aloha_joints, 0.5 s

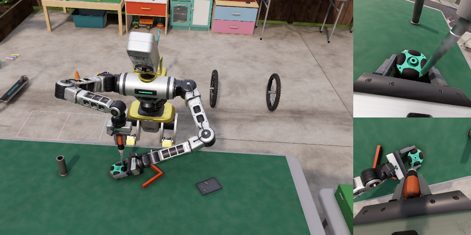R joints 112 30 -99 108 -71 86 -104, 387 -79 194, 0 0 -100, 0 -100 0, 30. L joints 68 27 -102 97 -72 10 -45, 411 -100 17, 11 -89 -44, -99 -12 -1, 78. Torso joints 322. Base. Camera 1525 248 1286, -78 -4 -62, -9 99 5
[1.181, 0.476, -1.776, 1.686, -1.248, 0.179, -0.784, 0.71, 1.960, 0.522, -1.732, 1.883, -1.238, 1.505, -1.816, 0.28, 0.322, 0.000, 0.000, 0.000]

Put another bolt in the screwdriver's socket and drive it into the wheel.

[1.185, 0.475, -1.779, 1.686, -1.247, 0.180, -0.780, 0.62, 1.955, 0.525, -1.736, 1.885, -1.244, 1.500, -1.818, 0.00, 0.322, 0.000, 0.000, 0.000]
